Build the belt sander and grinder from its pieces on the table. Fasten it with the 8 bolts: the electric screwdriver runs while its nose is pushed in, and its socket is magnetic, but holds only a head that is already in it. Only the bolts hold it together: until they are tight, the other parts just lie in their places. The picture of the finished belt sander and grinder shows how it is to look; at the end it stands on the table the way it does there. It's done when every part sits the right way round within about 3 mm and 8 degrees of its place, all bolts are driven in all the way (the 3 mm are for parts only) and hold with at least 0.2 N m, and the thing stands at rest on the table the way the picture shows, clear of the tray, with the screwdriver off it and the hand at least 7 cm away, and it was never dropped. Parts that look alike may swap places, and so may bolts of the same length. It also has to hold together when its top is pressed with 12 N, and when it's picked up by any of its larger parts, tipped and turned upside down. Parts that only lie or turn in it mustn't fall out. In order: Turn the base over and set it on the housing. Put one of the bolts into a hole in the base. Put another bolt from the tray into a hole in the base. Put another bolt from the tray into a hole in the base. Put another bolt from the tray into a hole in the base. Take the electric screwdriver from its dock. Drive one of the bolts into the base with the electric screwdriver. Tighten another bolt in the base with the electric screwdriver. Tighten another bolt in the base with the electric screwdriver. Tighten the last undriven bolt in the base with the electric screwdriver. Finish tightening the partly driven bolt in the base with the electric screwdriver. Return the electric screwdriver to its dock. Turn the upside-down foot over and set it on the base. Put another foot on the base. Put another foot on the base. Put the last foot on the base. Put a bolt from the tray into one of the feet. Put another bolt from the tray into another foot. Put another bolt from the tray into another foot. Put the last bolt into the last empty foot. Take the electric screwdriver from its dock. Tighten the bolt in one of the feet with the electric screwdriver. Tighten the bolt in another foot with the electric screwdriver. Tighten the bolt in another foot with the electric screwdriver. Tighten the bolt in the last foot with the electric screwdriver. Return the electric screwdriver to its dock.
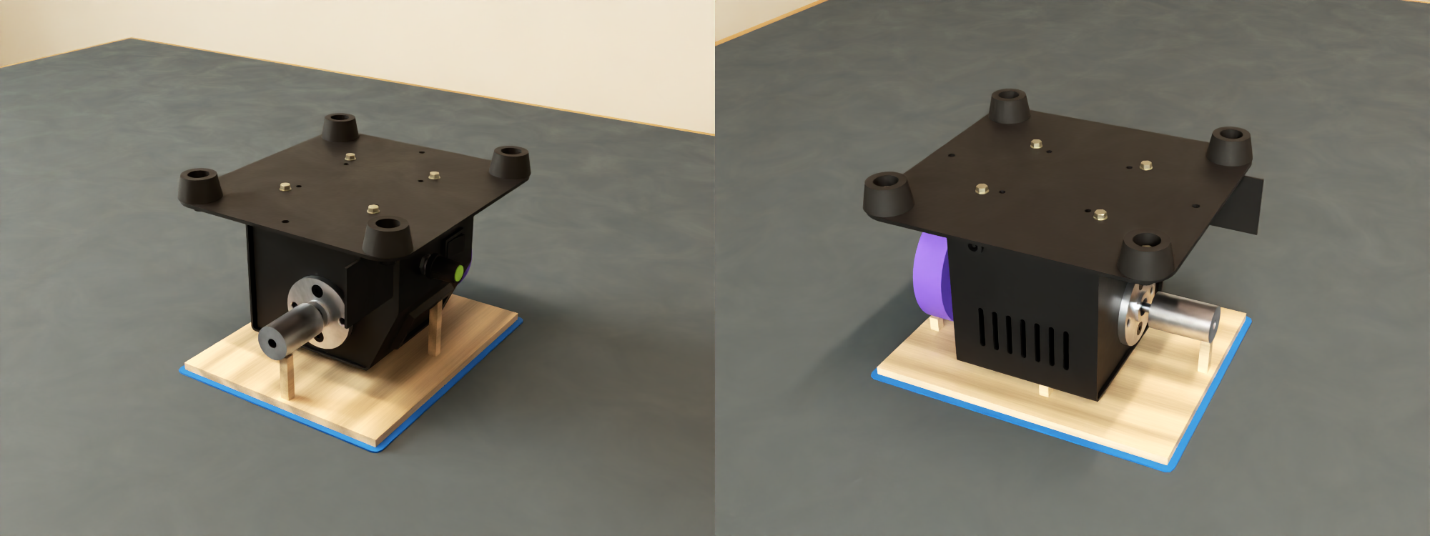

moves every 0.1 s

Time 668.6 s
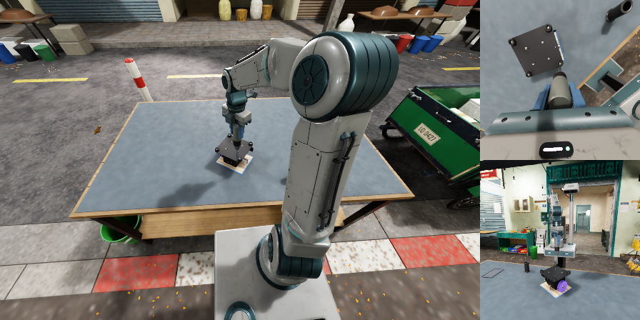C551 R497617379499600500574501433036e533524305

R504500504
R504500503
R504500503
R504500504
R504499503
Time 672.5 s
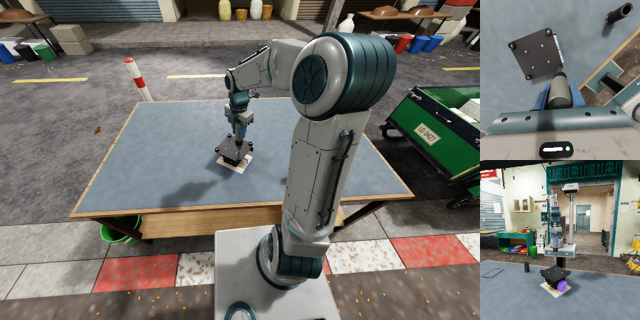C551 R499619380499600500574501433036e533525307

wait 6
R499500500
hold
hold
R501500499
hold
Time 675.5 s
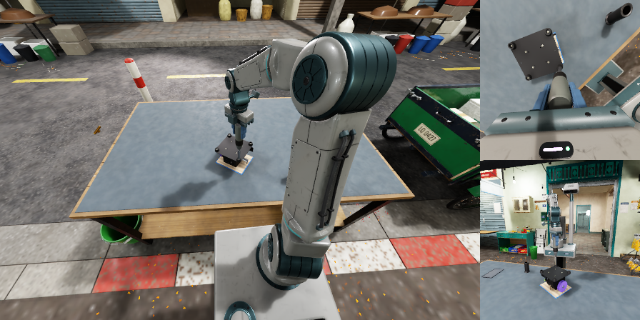C551 R499619380499600500574501433036e533525307

R501501499
R502500500
R502500502
R501501502
R499500502
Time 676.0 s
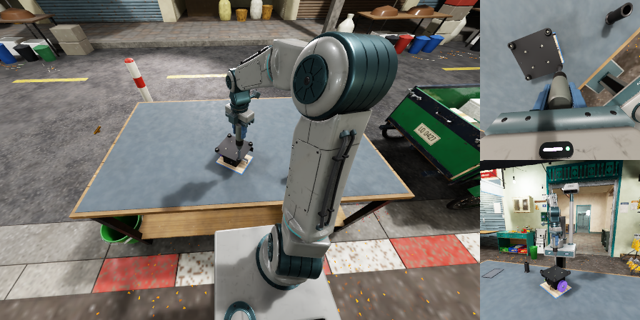C551 R500619381499600500574501433036e534525307

R498500502
R498501501
R498500500
R498500499
R499500498
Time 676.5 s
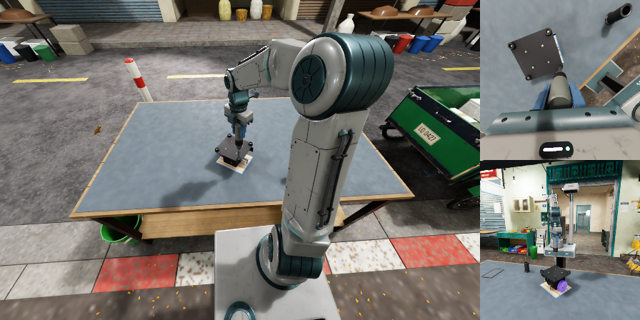C551 R499619381500600500574500432036e533525308

hold
R501500500
hold
hold
hold
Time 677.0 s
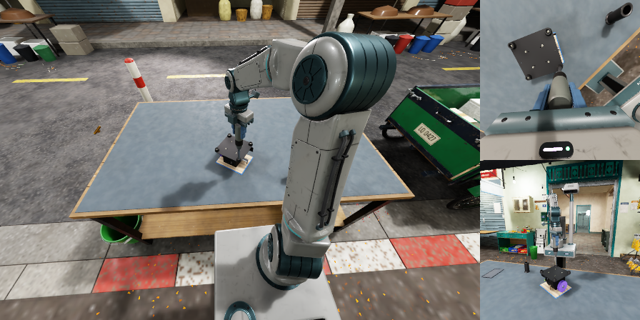C551 R499619381499600500574501433036e533525307

hold
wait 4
R501500500
R502500501
R503501501
R501500502
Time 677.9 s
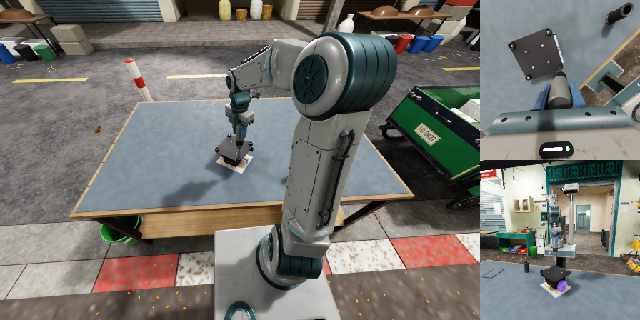C551 R500619381498600500574501432036e534525307

R499500502
R497501502
R497500500
R497500499
R498500497
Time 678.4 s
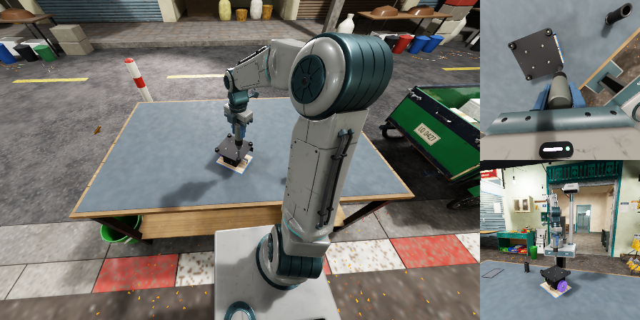C551 R498619381500600500574500433036e533525308

R500500497
R502501497
R503500498
R503500499
R501501501
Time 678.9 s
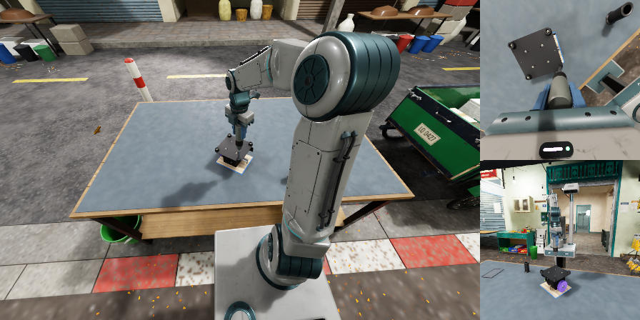C551 R499619380498600501574502433036e533525306

R500501502
R499500502
hold
hold
hold
hold
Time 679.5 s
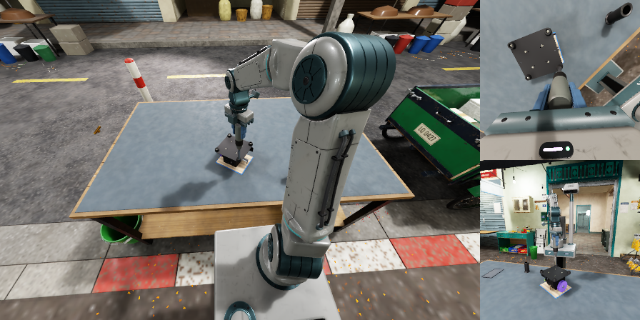C551 R499619381499600500574501433036e533525307

hold
hold
hold
hold
R499501502
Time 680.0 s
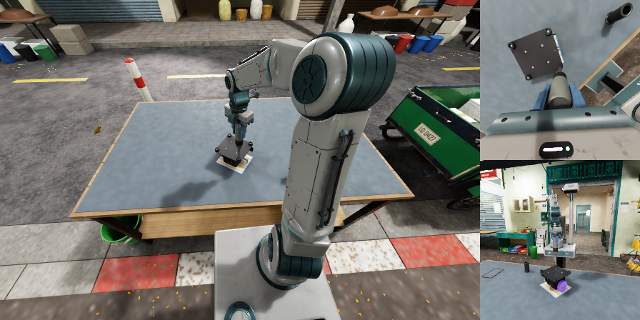C551 R499619381499600500574501433036e533525307

R499500503
R498500501
R498500498
R499500496
R500500497
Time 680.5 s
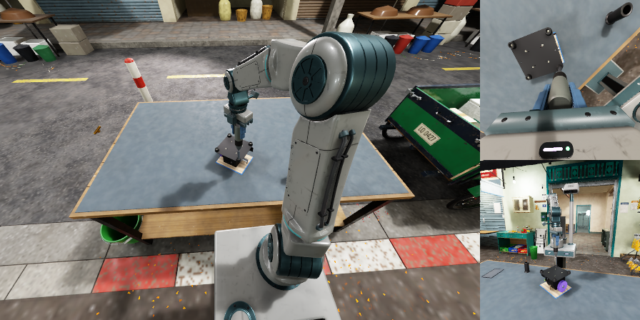C551 R499619380499600501574501433036e533525307

R502501498
R504501499
R504500501
R503500502
R501500503
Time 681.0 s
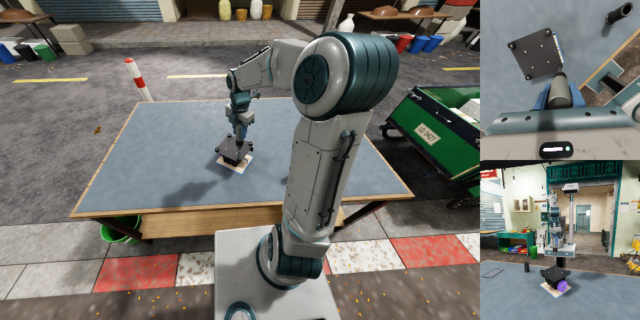C551 R500619380498600500574501433036e534525307

R500501503
R499500501
R498500499
hold
hold
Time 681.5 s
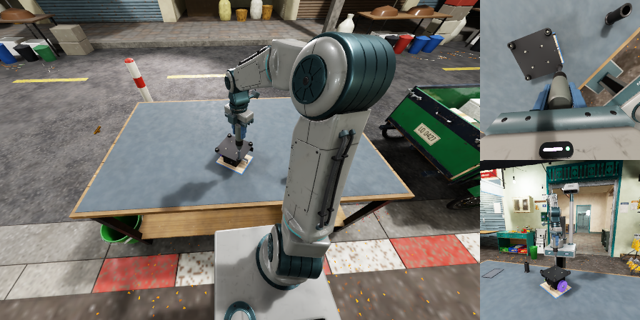C551 R499619380499600500574500433036e533525307

hold
hold
hold
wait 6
R499499501
hold
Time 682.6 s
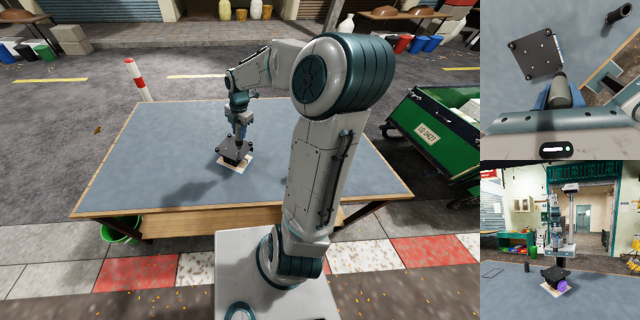C551 R499619381499600500574500433036e533525307

hold
R500500500
hold
R501499500
hold
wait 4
